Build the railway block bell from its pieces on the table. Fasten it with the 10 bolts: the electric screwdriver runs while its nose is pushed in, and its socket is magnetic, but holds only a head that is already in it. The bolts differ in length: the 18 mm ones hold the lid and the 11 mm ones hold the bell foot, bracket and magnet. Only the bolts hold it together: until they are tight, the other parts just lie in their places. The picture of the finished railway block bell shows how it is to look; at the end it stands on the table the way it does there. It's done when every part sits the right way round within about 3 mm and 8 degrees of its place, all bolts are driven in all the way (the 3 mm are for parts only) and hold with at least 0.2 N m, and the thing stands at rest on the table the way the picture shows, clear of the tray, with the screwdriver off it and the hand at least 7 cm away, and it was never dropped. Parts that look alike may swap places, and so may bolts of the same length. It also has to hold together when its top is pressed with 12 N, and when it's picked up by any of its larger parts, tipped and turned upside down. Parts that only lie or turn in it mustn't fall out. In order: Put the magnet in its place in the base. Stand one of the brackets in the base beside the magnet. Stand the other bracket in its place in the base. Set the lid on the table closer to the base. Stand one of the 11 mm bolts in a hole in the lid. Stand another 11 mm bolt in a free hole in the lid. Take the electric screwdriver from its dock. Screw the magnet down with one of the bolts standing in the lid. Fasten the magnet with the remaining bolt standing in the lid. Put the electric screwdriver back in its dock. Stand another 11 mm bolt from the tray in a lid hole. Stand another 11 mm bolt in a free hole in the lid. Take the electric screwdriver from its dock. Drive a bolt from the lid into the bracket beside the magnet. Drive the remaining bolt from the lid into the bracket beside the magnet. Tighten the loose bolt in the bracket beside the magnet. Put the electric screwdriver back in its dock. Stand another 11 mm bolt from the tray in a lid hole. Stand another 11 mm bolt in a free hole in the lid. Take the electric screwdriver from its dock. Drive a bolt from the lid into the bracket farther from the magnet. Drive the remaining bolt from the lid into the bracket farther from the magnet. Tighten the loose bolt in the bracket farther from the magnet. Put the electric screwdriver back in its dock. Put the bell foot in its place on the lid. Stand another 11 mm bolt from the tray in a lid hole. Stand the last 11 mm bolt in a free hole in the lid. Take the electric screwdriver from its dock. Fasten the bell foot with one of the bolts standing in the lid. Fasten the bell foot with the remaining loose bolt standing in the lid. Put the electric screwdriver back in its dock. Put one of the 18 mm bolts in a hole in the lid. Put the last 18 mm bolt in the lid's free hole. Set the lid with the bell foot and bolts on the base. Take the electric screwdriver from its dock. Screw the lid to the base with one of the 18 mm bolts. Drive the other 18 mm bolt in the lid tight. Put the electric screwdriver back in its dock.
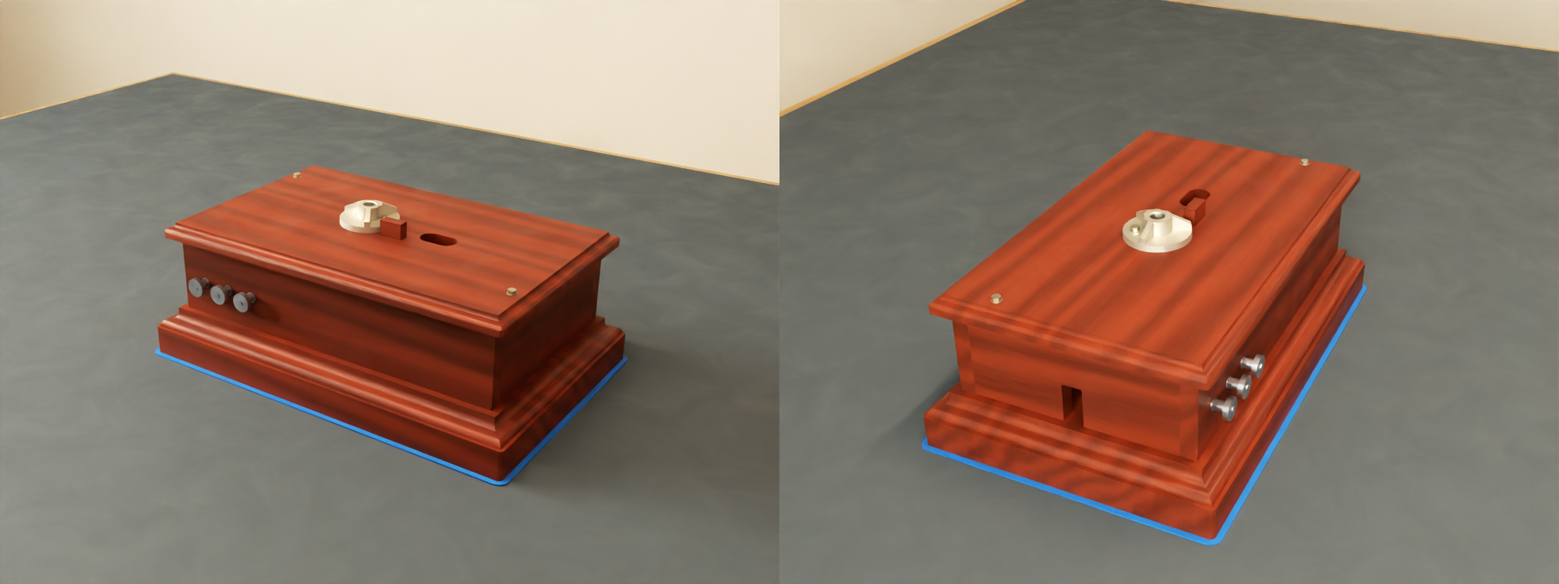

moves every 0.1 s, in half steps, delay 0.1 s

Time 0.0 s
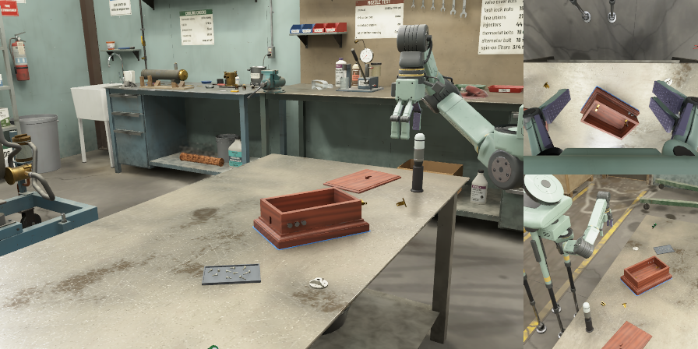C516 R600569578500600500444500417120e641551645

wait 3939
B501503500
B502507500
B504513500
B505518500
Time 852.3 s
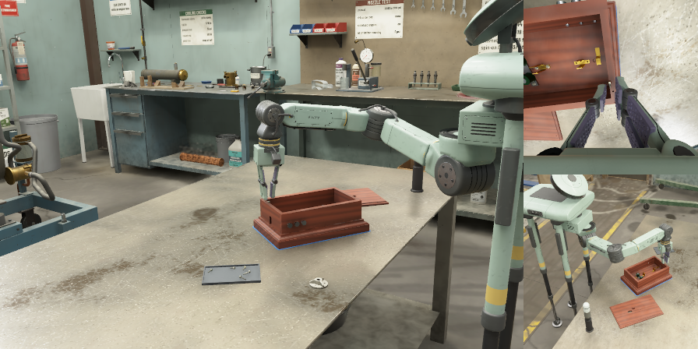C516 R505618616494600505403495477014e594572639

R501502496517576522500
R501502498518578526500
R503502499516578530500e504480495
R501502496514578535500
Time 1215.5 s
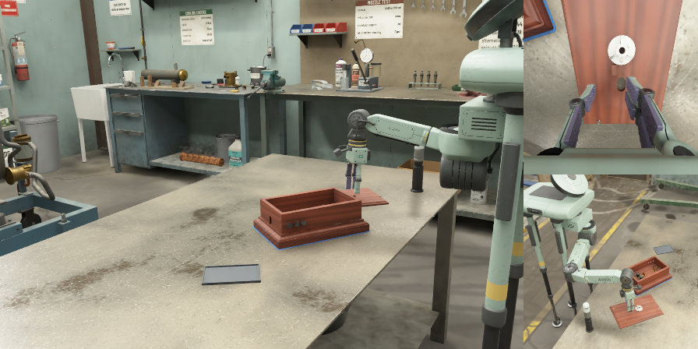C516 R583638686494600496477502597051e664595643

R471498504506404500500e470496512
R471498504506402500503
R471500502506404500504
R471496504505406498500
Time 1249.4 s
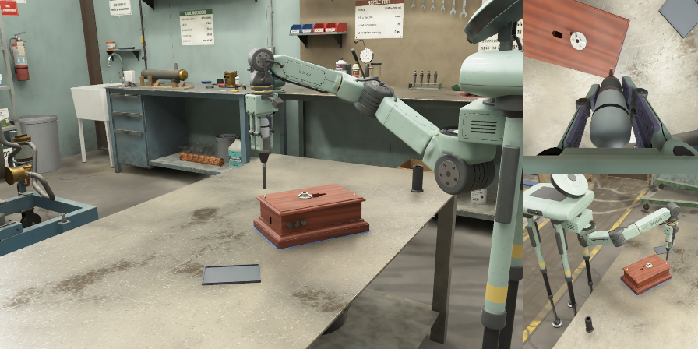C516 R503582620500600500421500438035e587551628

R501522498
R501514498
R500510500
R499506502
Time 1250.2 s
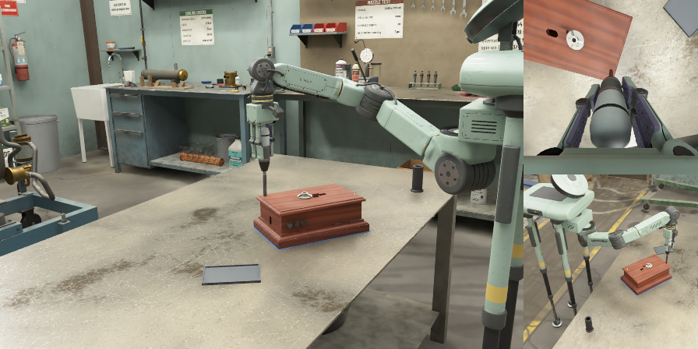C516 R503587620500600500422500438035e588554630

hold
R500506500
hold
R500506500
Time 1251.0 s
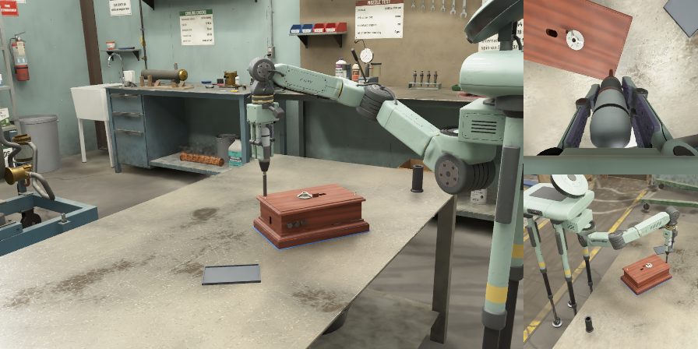C516 R503588620500600500422500438035e588554630

hold
R500506500
hold
hold
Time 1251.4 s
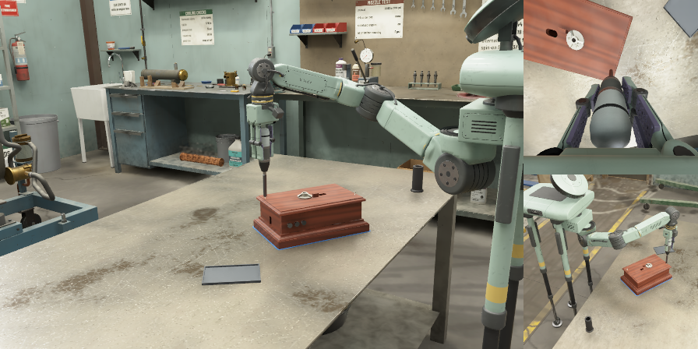C516 R503588620500600500422500438035e588554630

hold
hold
R500506500
hold
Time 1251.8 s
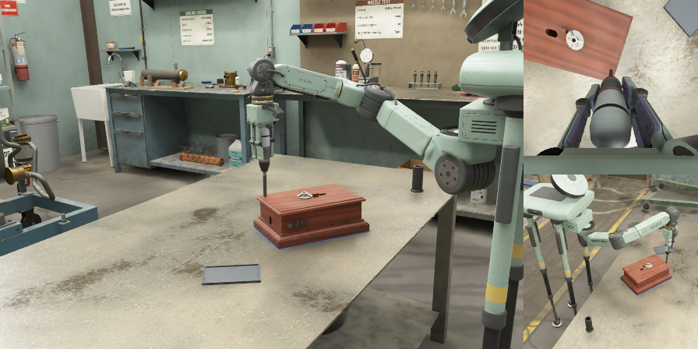C516 R503588620500600500422500438035e588555630

hold
R498506499
hold
R500506500
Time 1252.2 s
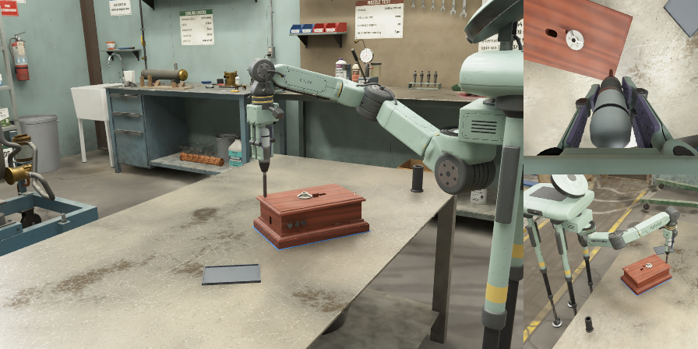C516 R503588620500600500422500438035e588555630

R500506500
hold
hold
R500506500
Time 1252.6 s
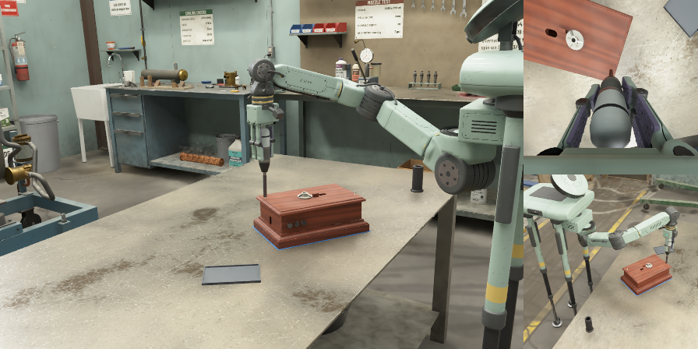C516 R503588620500600500422500438035e588555631

hold
R500506500
hold
hold
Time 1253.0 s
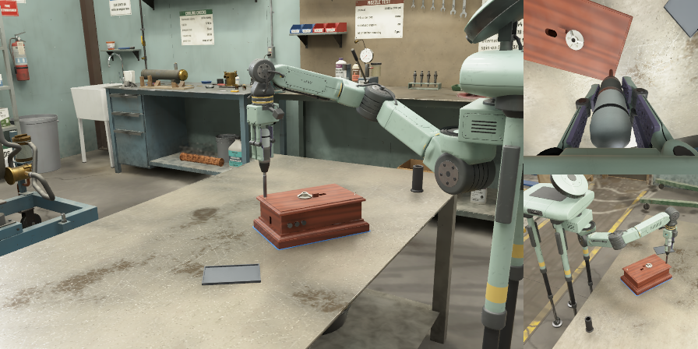C516 R503588620500600500422500438035e589555631

R498506499
hold
hold
R500506500
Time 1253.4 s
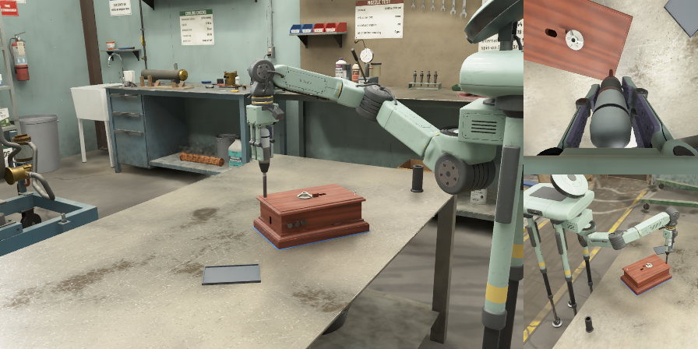C516 R503588620500600500422500438035e588555631

hold
R500508500
hold
hold
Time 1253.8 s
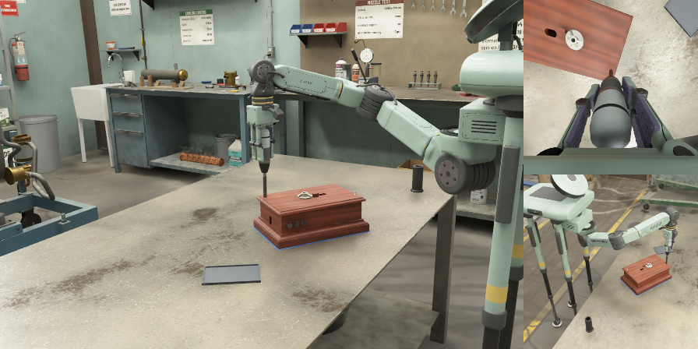C516 R503589620500600500422500438035e589555631

hold
hold
hold
hold
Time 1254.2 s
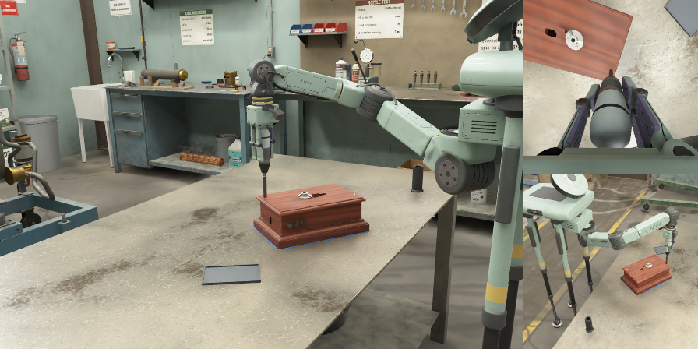C516 R503589620500600500422500438035e589555631

hold
hold
R500506500
hold
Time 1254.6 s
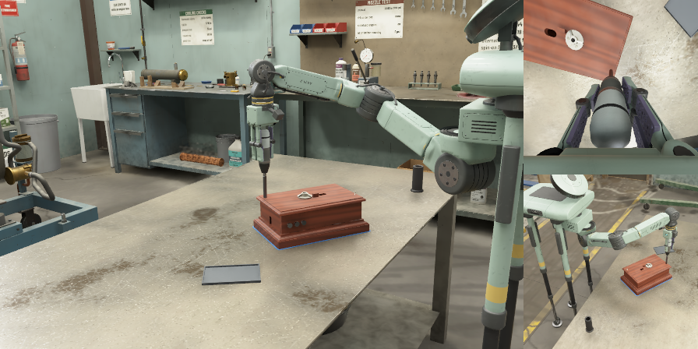C516 R503589620500600500422500438035e589555631

hold
R500506500
hold
R500508500
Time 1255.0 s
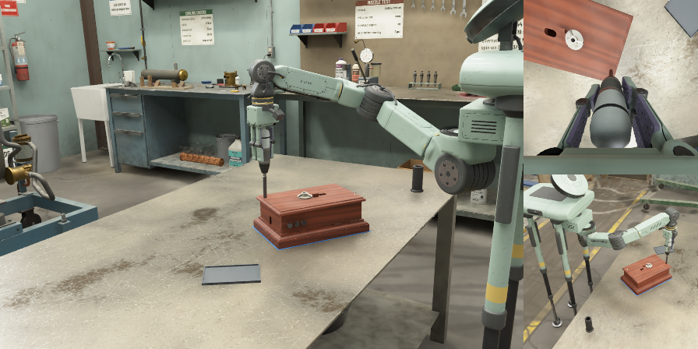C516 R503589620500600500422500438035e589555631

hold
hold
hold
hold
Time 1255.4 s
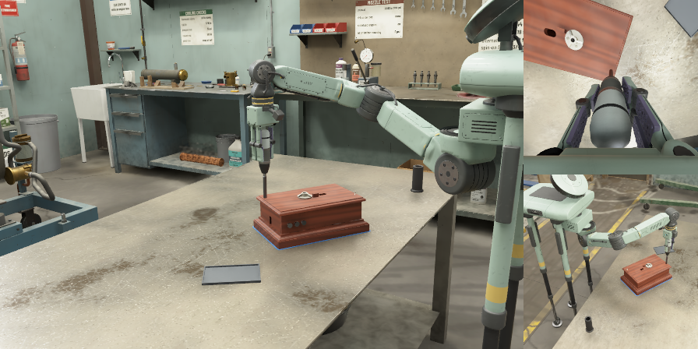C516 R503589620500600500422500438035e589555631

hold
hold
hold
hold
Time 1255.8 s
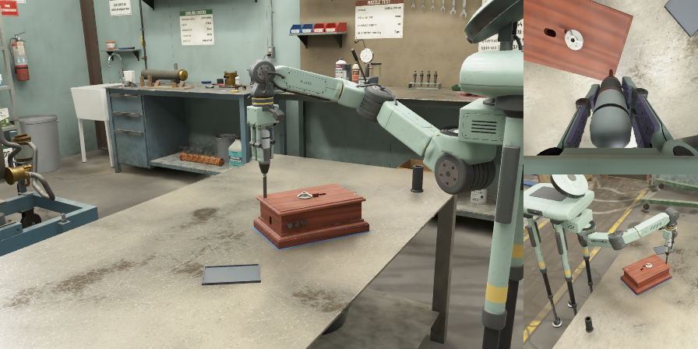C516 R503589620500600500421500438035e589555631

hold
hold
hold
hold
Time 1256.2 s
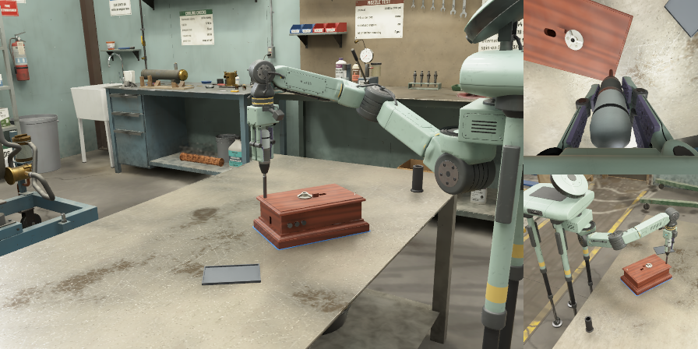C516 R503589620500600500421500438035e589555631

R500504500
R500500500
R500494500
R500490500
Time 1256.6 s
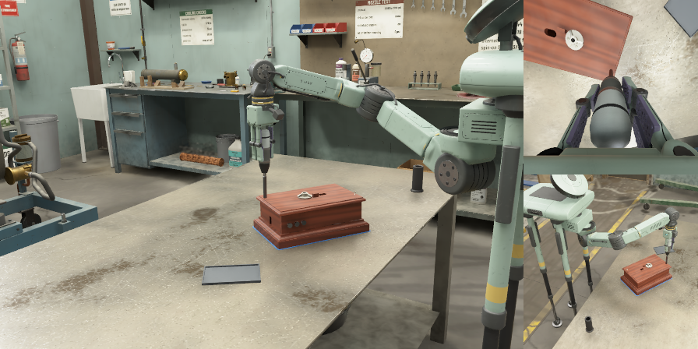C516 R503589620500600500421500438035e589555631

R500482500
R507472498
R522470498500502500500
R542476501500504500500
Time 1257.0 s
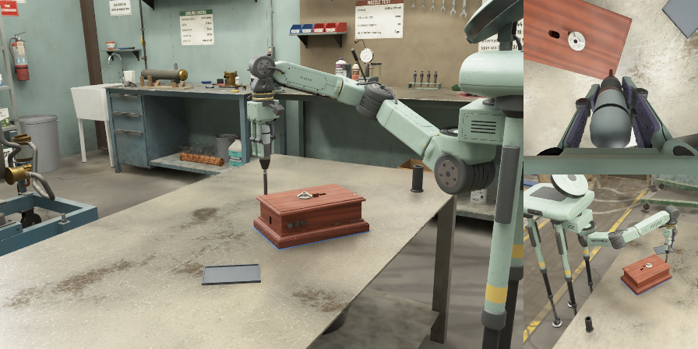C516 R504585620500600500421500438035e588554630

R568480503500506500500e564480523
R587484502500508500500
R603486501500510500500
R609488501499510497500
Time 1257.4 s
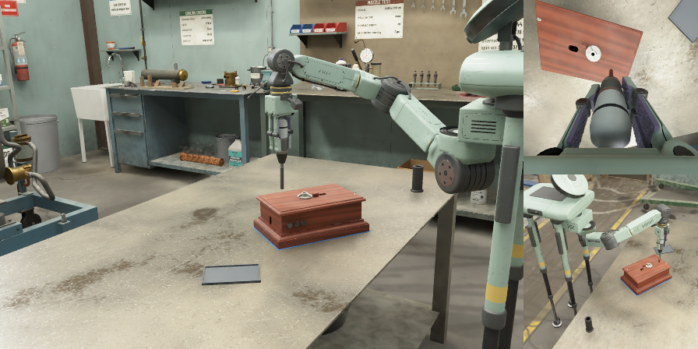C516 R519581620499600501418499442035e601550635

R610488504499510497500
R608488503499510497500
R611490502499510497500
R609490501499510497500
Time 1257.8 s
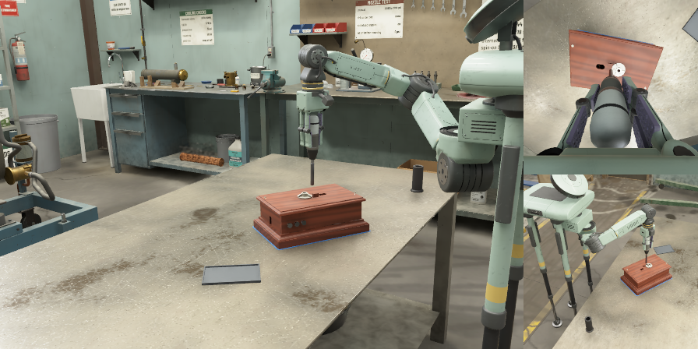C516 R543579621499600501414500448035e623549639

R611490502499510497500
R604490502499510497500e595506492
R587492502499508497500
R566496500499506497500
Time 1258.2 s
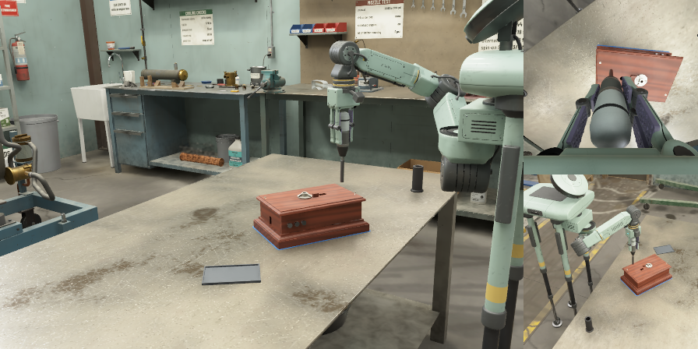C516 R565578621500600501411500455035e645551640

R539502500499504497500
R519504501
R506504500
R502504501
